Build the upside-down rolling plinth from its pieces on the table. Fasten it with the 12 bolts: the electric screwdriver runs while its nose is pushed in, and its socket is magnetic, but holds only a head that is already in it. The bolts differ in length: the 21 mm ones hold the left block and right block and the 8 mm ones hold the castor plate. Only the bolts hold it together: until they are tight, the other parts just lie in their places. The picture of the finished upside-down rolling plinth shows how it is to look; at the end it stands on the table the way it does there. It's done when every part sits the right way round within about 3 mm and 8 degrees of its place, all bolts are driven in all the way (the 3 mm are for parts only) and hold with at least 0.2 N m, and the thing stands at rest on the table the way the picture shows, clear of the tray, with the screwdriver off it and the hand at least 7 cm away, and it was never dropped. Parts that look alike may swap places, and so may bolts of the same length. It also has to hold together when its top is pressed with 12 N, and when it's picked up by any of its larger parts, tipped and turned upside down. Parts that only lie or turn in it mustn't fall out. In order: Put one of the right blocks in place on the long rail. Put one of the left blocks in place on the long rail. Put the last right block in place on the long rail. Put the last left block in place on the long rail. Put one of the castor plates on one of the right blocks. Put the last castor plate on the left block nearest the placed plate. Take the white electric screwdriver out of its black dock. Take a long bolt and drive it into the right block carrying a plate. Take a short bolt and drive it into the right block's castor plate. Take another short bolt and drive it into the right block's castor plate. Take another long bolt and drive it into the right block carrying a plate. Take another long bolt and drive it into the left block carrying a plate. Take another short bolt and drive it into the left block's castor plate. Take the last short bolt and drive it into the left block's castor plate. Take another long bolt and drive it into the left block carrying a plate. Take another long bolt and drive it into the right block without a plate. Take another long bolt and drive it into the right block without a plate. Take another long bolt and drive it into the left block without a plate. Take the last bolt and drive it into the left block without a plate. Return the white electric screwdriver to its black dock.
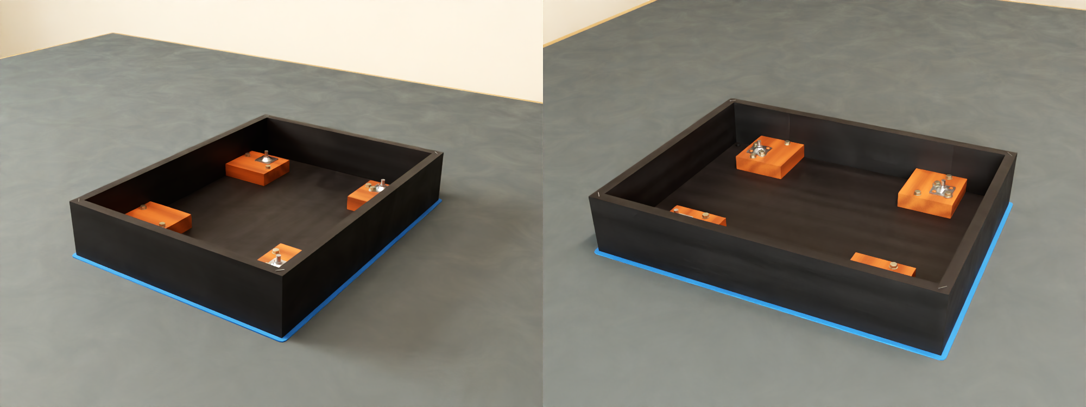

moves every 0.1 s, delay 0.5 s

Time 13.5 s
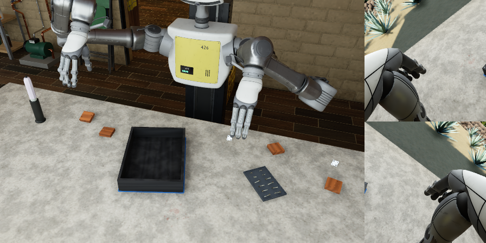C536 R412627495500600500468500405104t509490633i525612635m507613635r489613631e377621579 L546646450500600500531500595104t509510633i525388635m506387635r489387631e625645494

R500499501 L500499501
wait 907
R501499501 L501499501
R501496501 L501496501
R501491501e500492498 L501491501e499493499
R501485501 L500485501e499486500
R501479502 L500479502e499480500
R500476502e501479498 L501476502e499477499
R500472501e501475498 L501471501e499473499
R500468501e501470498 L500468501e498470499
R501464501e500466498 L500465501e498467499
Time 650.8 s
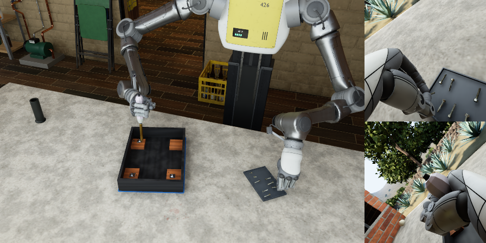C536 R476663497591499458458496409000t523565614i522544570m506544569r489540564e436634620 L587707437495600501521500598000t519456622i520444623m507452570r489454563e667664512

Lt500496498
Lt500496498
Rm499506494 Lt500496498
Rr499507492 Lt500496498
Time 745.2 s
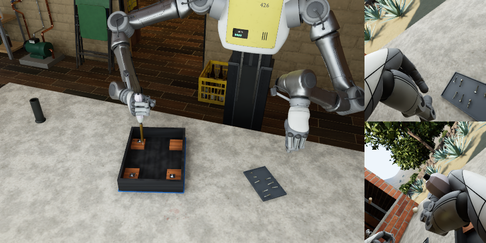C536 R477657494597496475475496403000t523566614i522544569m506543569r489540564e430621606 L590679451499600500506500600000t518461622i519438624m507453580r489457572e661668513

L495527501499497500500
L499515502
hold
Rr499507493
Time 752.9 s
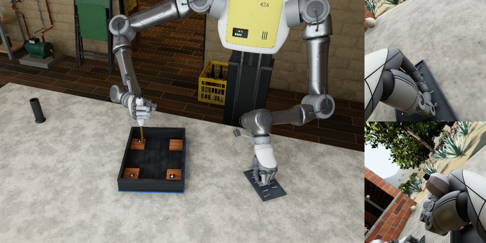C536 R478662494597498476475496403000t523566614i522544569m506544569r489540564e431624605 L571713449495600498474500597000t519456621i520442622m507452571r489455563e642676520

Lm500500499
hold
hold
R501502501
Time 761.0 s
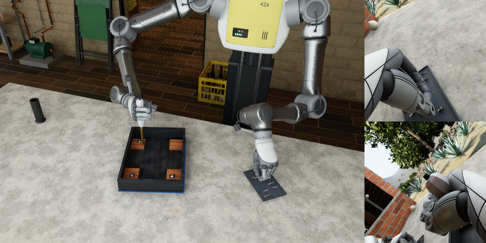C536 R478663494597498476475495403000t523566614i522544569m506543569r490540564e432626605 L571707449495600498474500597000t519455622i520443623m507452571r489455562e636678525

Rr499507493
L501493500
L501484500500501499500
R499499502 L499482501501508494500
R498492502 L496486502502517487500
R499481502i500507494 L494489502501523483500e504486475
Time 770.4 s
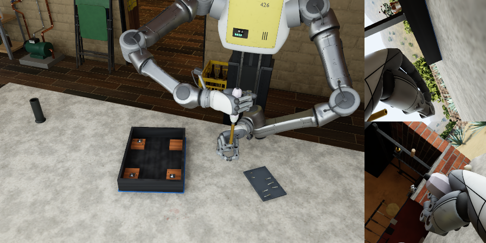C536 R560630467595496530530497405000t523566614i522544569m506544569r489540564e452620543 L544695459494525403600505495000t519455622i520443623m507452571r489455562e654656497

Lt499496499
Rm499505496 Lt499496499
Lt499496498
Ri500506493 Lt499497498
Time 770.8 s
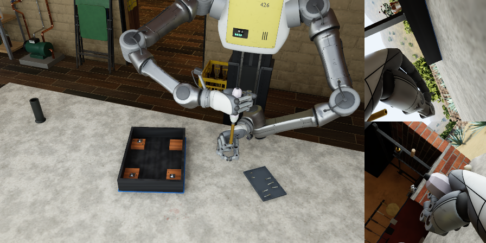C536 R560630467595496530530497405000t523566614i522544569m507544569r489540564e452620543 L544695459494525403600505495000t519455622i520444623m507452571r489455562e654656497

Lt499497498
Lt499496498
Lt499496499
Lt499496499
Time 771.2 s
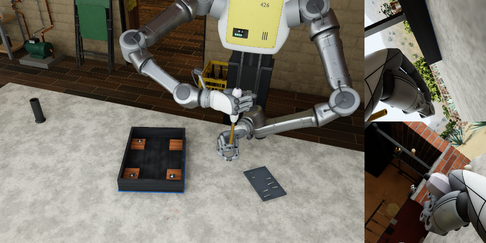C536 R560630467595496530530497405000t523566614i522544569m506544569r489540564e452620543 L544695459494525403600505495000t519455622i520443623m507452571r489455562e654656497

Lt499496499
Lt499496498
Lt499497498
Lt499497498
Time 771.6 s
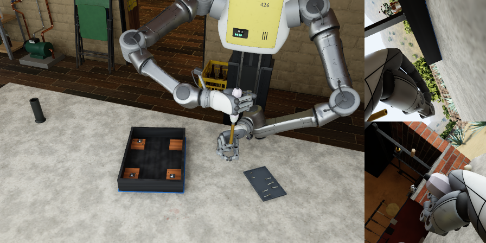C536 R560630467595496530530497405000t523565614i522544569m506544569r489540564e452620543 L544695459494525403600505495000t519455622i520443623m507452571r489455562e654656497

Rm501504495 Lt499496498
Lt499496499
Lt499496499
Lt499496499
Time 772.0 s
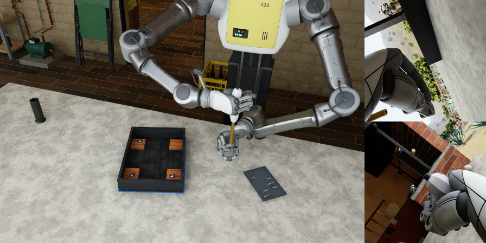C536 R560630467595496530530497405000t523565614i522544569m506544569r489540564e452620543 L544695459494525403600505495000t519455622i520443623m507452571r489455562e654656497

Lt499496498
Rm500505496 Lt499497498
Lt499497498
Ri501507494 Lt499496498
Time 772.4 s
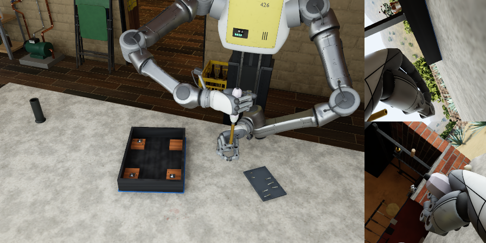C536 R560630467595496530530497405000t523565614i522544569m506543569r489540564e452620543 L544695459494525403600505495000t519455622i520443623m507452571r489455562e654656497

Lt499496499
Lt499496499
Lt499496498
Lt499496498
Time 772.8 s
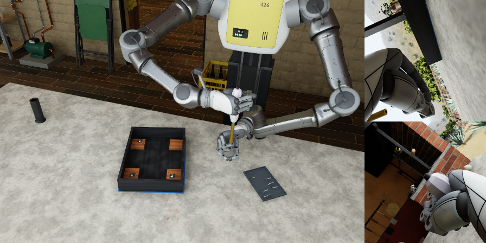C536 R560630467595496530530497405000t523565614i522544569m506544569r489540564e452620543 L544695459494525403600505495000t519455622i520443623m507452571r489455562e654656497

Rm499504496 Lt499497498
Lt499496498
Lt499496498
Lt499496499
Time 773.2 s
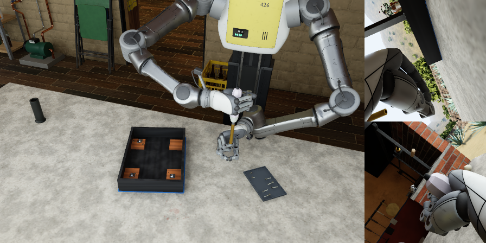C536 R560630467595496530530497405000t523566614i522545569m506544569r489540564e452620543 L544695459494525403600505495000t519455622i520443623m507452571r489455562e654656497

Lt499496499
Ri501506493 Lt499496498
Lt499496498
Rm501504496 Lt499496498
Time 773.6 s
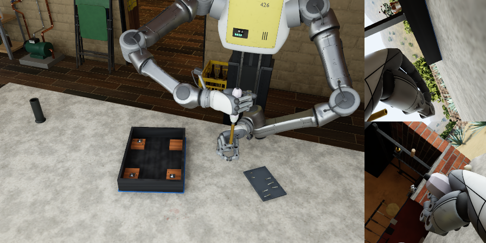C536 R560630467595496530530497405000t523566614i522545569m505544569r489540564e452620543 L544695459494525403600505495000t519455622i520443623m507452571r489455562e654656497

Lt499496498
Lt498496498
Lt498496498
Lt498496498
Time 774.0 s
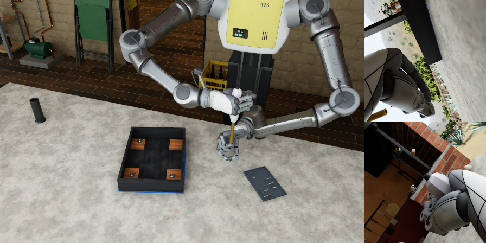C536 R560630467595496530530497405000t523566614i522544569m505544569r489540564e452620543 L544695459494525403600505495000t519455622i520443623m507452571r489455562e654656497

Lt498496498
Lt498496498
Lt498496498
Lt498496498
Lt498496498
Rm499504496 Lt498496498
Lt498496499
Lt498496499
Lt498496498
Lt498496498
Lt498496498
Lt498496498
Lt498496498
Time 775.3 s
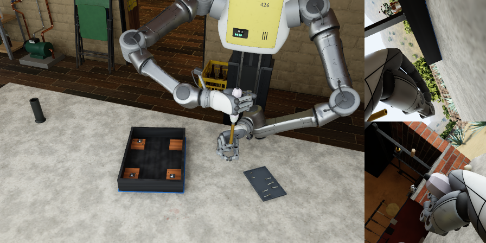C536 R560630467595496530530497405000t523566614i522544569m505544569r489540564e452620543 L544695459494525403600505495000t519455622i520443623m507452571r489455562e654656497

Rm501504496 Lt498496498
Lt498496498
Lt498496498
Lt498496498
Lt498496498
Lt498496498
Lt498496498
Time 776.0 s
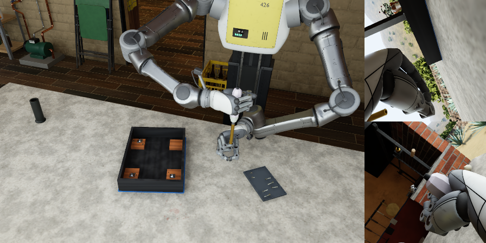C536 R560630467595496530530497405000t523566614i522544569m506544569r489540564e452620543 L544695459494525403600505495000t519455622i520443623m507452571r489455562e654656497

Lt498496498
Lt498496498
Rm499505496 Lt498496499
Lt498496499
Lt498496498
Lt498496498
Lt498496498
Ri500507494 Lt498496498
Rm500504496 Lt498496498
Lt498496498
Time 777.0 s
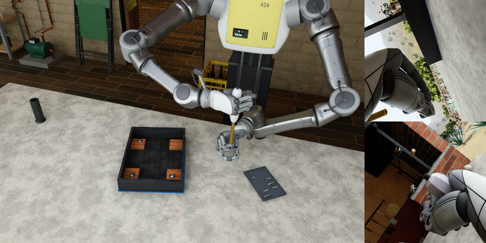C536 R560630467595496530530497405000t523566614i522544569m505544569r489540564e452620543 L544695459494525403600505495000t519455622i520443623m507452571r489455562e654656497

Lt498496498
Lt498496498
Rm501504496 Lt498496498
Lt498496498
Lt498496498
Ri501506493 Lt498496498
Lt498496498
Lt498496498
Rm500504496 Lt498496499
Lt498496499
Lt498496498
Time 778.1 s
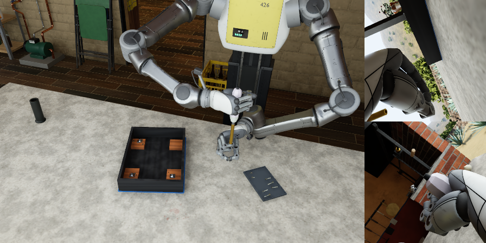C536 R560630467595496530530497405000t523566614i522545569m506544569r489540564e452620543 L544695459494525403600505495000t519455622i520443623m507452571r489455562e654656497

Lt498496498
Lt498496498
Lt498496498
Lt498496498
Rm499504496 Lt498496498
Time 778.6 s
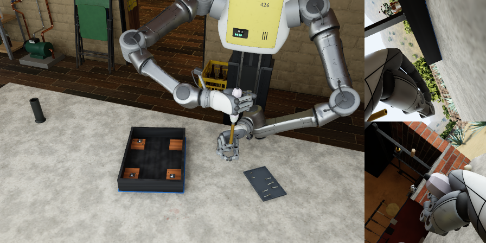C536 R560630467595496530530497405000t523566614i522544569m506544569r489540564e452620543 L544695459494525403600505495000t519455622i520443623m507452571r489455562e654656497

Lt498496498
Lt498496498
Lt498496498
Rm500504496 Lt498496498
Lt498496498
Lt498496498
Lt498496498
Ri501506494 Lt498496498
Lt498496499
Rm501504496 Lt498496499
Lt498496498
Lt498496498
Rr500507494 Lt498496498
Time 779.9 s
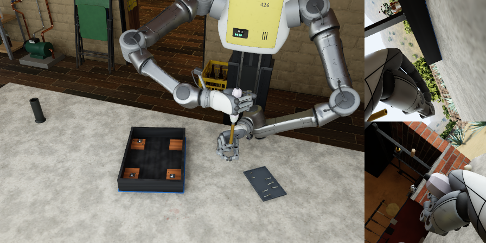C536 R560630467595496530530497405000t523566614i522544569m505544569r489540564e452620543 L544695459494525403600505495000t519455622i520443623m507452571r489455562e654656497

Lt498496498
Lt498496498
Lt498496498
Lt498496498
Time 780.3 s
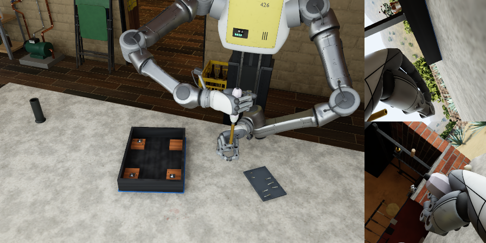C536 R560630467595496530530497405000t523566614i522544569m506544569r489540564e452620543 L544695459494525403600505495000t519455622i520443623m507452571r489455562e654656497

Rm499504496 Lt498496498
Rr499507493 Lt498496498
Lt498496498
Lt498496498
Lt498496498
Lt498496498
Ri501506493 Lt498496498
Lt498496498
Lt498496498
Rm501504496 Lt498496498
Lt498496498
Lt498496498
Lt498496498
Lt498496498
Ri500506494 Lt498496498
Lt498496498
Rm499504496 Lt498496498
Rr499507493 Lt498496498
Lt498496498
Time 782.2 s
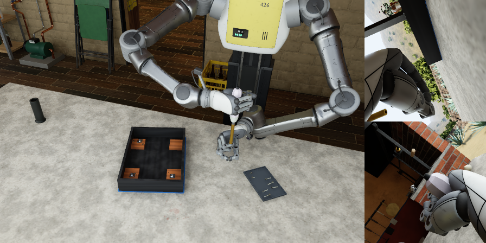C536 R560630467595496530530497405000t523566614i522544569m506544569r489540564e452620543 L544695459494525403600505495000t519455622i520444623m507452571r489455562e654656497

Lt498496498
Lt498496498
Lt498496498
Lt498496498
Lt498496498
Rm501504496 Lt498496498
Lt498496498
Lt498496498
Lt498496498
Lt498496498
Lt498496498
Rm500504496 Lt498496498
Lt498496498
Lt498496498
Lt498496498
Lt498496498
Ri501506493 Lt498496498
Lt498496498
Lt498496498
Rm499504496r500507493 Lt498496498
Lt498496498
Lt498496498
Lt498496498
Lt498496498
Lt498496498
Rm500504496 Lt498496498
Rr499507493 Lt498496498
Lt498496498
Lt498496498
Rm501504496 Lt498496498
Lt498496498
Lt498496498
Lt498496498
Lt498496498
Lt498496498
Lt498496498
Lt498496498
Rm500504497 Lt498496498
Ri501507494 Lt498496498
Lt498496498
Rm499504496 Lt498496498
Lt498496499
Lt498496499
Lt498496498
Lt498496498
Rm500504496 Lt498496498
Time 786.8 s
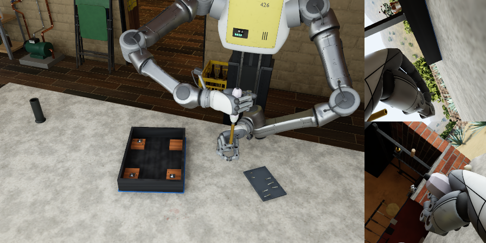C536 R560630467595496530530497405000t523566614i522545569m506544569r489540564e452620543 L544695459494525403600505495000t519455622i520444623m507452571r489455562e654656497

Lt498496498
Lt498496498
Ri500506493 Lt498496498
Lt498496498
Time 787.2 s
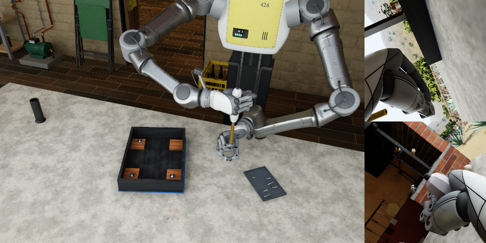C536 R560630467595496530530497405000t523566614i522545569m505544569r489540564e452620543 L544695459494525403600505495000t519455622i520443623m507452571r489455562e654656497

Lt498496498
Rm501504496 Lt498496498
Lt498496498
Lt498496498
Lt498496498
Rm500504496 L500495501t498496498
L500487502501501499500t498496498
L500479501502501499500t498496498
L500472501502501499500t498496498e503484488
L500473501502501499500t498496498
Ri501506494 L501477501502501498500t498496498
L501486502t498496498
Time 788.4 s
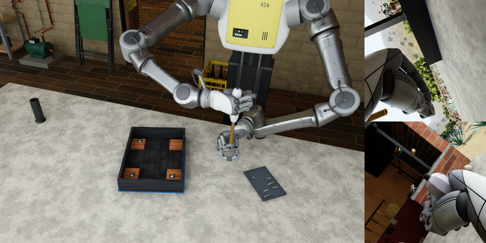C536 R560630467595496530530497405000t523566614i522544569m506544569r489540564e452620543 L544694459494526404600504495000t519455622i520444623m507452571r489455562e654655496

L500493501t498496498
Lt498496498
Rm499504496 Lt498496498
Lt498496498
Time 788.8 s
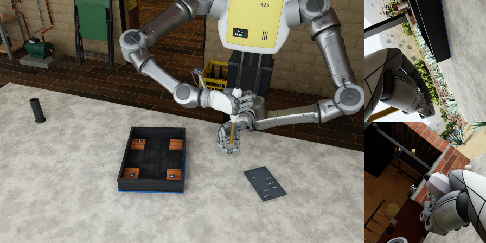C536 R560630467595496530530497405000t523566614i522544569m506544569r489540564e452620543 L544684459493529405600503493000t519455622i520444623m507452571r489455562e656649492

Lt498496498
Lt498496498
Rm500504496 Lt498496498
Lt498496498
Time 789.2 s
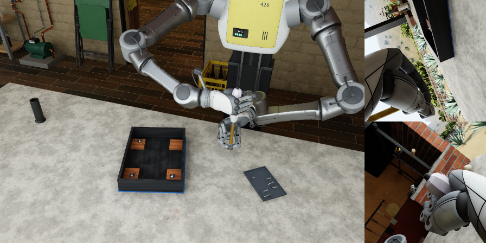C536 R560630467595496530530497405000t523566614i522544569m505544569r489540564e452620543 L544681459493530405600502493000t519455622i520444623m507452571r489455562e656648492

Lt498496498
Lt498496498
Rr500507494 Lt498496498
Rm501504496 Lt498496498
Lt498496498
Lt498496498
Lt498496498
Lt498496498
Ri501506493r499507493 Lt498496498
Lt498496498
Lt498496498
Rm499504496 Lt498496498
Lt498496498
Lt498496498
Lt498496498
Lt498496498
Lt498496498
Lt498496498
Lt498496499
Lt498496499
Rm501504496 Lt498496498
Lt498496498
Lt498496498
Lt498496498
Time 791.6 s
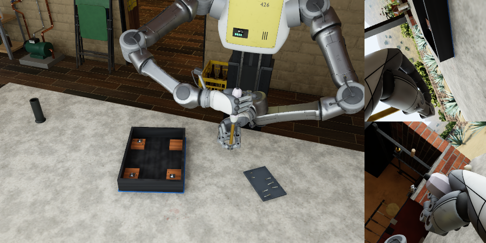C536 R560630467595496530530497405000t523566614i522544569m505544569r489540564e452620543 L544681459493530405600502493000t519455622i520444623m507452571r489455562e656648492

Lt498496498
Ri500507494 Lt498496498
Lt498496498
Lt498496498
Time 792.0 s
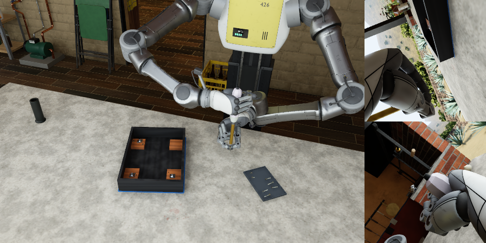C536 R560630467595496530530497405000t523566614i522545569m506544569r489540564e452620543 L544681459493530405600502493000t519455622i520444623m507452571r489455562e656648492

Rm499504496 Lt498496498
Lt498496498
Lt498496498
Ri501506493 Lt498496498
Lt498496498
Lt498496498
Lt498496498
Lt498496498
Rm501504496 Lt498496498
Lt498496498
Lt498496498
Lt498496498
Lt498496498
Lt498496498
Lt498496498
Lt498496498
Rm500504496 Lt498496498
Lt498496498
Lt498496498
Rm499504496 Lt498496498
Rr499507493 Lt498496498
Lt498496498
Lt498496498
Lt498496498
Lt498496498
L501498501t498496498
L501495502500499501500t498496498
Rm501504496 L500493502t498496498
L500493502t498496498
L500493501t498496498
L500493501t498496498
L500495501t498496498
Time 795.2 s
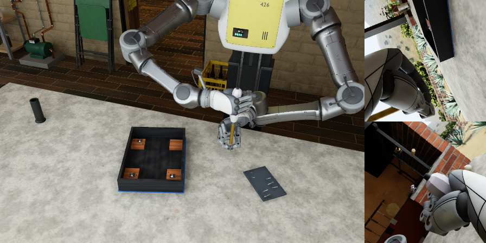C536 R560630467595496530530497405000t523566614i522544569m505544569r489540564e452620543 L544681459493530405600502493000t519455622i520444623m507452571r489455562e656648492

Lt498496498
Lt498496498
Lt498496498
L500501502t498496498
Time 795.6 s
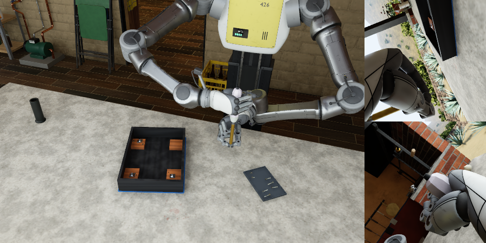C536 R560630467595496530530497405000t523566614i522544569m506544569r489540564e452620543 L544678459493530405600503494000t519455622i520444623m507452571r489455562e656648491

L500507502t498496498
L500513502t498496498e497505502
Rr500507493 L499514502t498495498
Rm499504497 L499511501t498495498
L500506501t500497499i500502499
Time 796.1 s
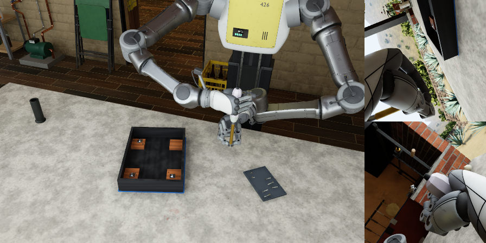C536 R560630467595496530530497405000t523566614i522544569m506544569r489540564e452620543 L544678459493530405600503494000t519456622i520444623m507452571r489455562e656647491

Lt500497499
Lt500497499
Lt500497499
Rm500504496 Lt500497499
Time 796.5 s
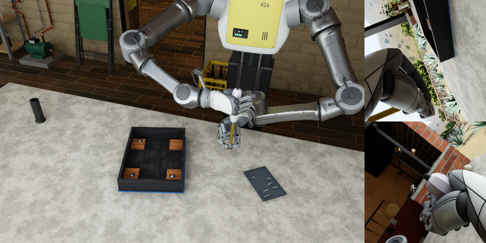C536 R560630467595496530530497405000t523566614i522544569m506544569r489540564e452620543 L544683460493530405600503494000t519455622i520444622m507452571r489455562e655650493

Lt500497499
Rr499507493 Lt500497499
Lt500497499
Rm501504496 Lt500497499
Lt500497499
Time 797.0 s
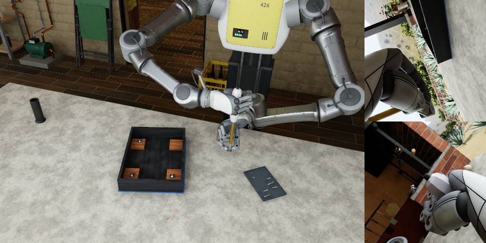C536 R560630467595496530530497405000t523566614i522544569m505544569r490540564e452620543 L544684460493530405600503494000t519455622i520444623m507452571r489455562e655650493

Lt500497499
Lt500497499
Lt500497499
Rm500504496 Lt500497499
Lt500497499
Lt500497499
Lt500497499
Lt500497499
Lt500497499
Lt500497499
Rm499504496 Lt500497499
Lt500497499
hold
hold
hold
Rm500504496
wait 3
Rm501504496
hold
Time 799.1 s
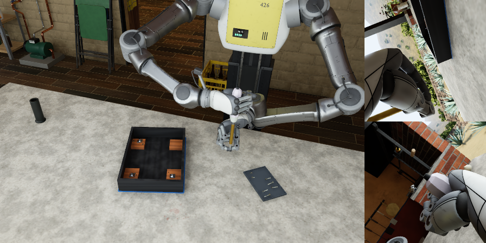C536 R560630467595496530530497405000t523566614i522544569m505544569r489540564e452620543 L544684460493530405600503494000t519454622i520444623m507452571r489455562e655650493

hold
hold
Ri501507494
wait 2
Rm500504496
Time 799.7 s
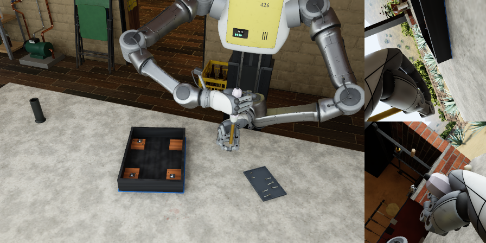C536 R560630467595496530530497405000t523566614i522544569m506544569r489540564e452620543 L544684460493530405600503494000t519454622i520444623m507452571r489455562e655650493

hold
hold
hold
Rm499504496
hold
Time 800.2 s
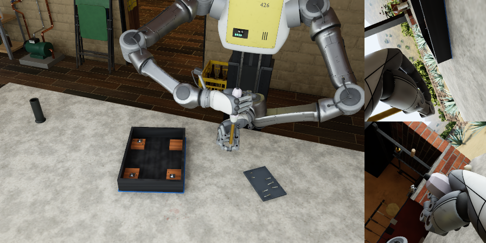C536 R560630467595496530530497405000t523566614i522545569m505544569r489540564e452620543 L544684460493530405600503494000t519454622i520444623m507452571r489455562e655650493

hold
hold
hold
hold
Ri501506493m500504496
hold
hold
Rm501504496
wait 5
Rr500507494
hold
Ri500507494
Rm499505496
hold
hold
Rr499507493
Ri501506493m500504496
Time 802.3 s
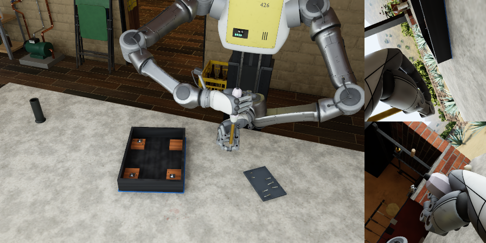C536 R560630467595496530530497405000t523566614i522544569m506544569r490540564e452620543 L544684460493530405600503494000t519454622i520444623m507452571r489455562e655650493

hold
hold
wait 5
Rm501504496
hold
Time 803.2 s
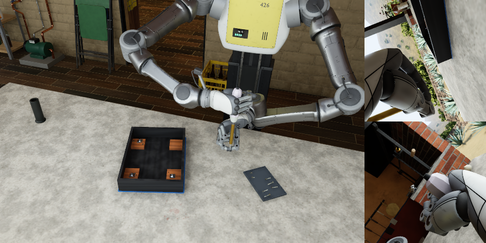C536 R560630467595496530530497405000t523566614i522545569m506544569r489540564e452620543 L544684460493530405600503494000t519454622i520444623m507452571r489455562e655650493

hold
hold
hold
Rm500504496
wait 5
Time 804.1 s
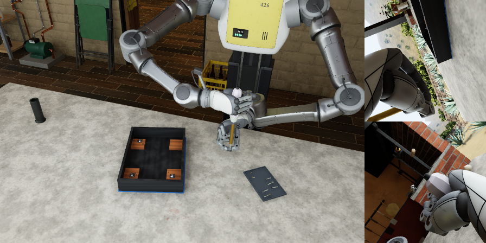C536 R560630467595496530530497405000t523566614i522545569m506544569r489540564e452620543 L544684460493530405600503494000t519454622i520444623m507452571r489455562e655650493

Rm499504496
hold
hold
hold
Rm500504496
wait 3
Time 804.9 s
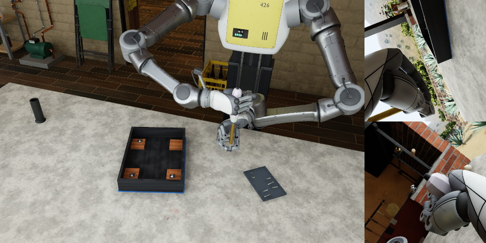C536 R560630467595496530530497405000t523566614i522545569m505544569r489540564e452620543 L544684460493530405600503494000t519454622i520444623m507452571r489455562e655650493

hold
hold
Rm501504496r499507492
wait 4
Rm500504496
hold
Rr500507493
